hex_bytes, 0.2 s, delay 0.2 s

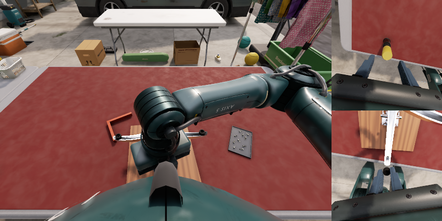R -8 364 140, 1 100 0, 92 -1 39, 18. L -707 312 202, 0 100 0, 100 0 0, 60. Base. Head 0 47. Camera 597, 0 73 68, 100 0 0

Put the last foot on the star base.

829804813800800800E0080080080080080080074A800800800800800
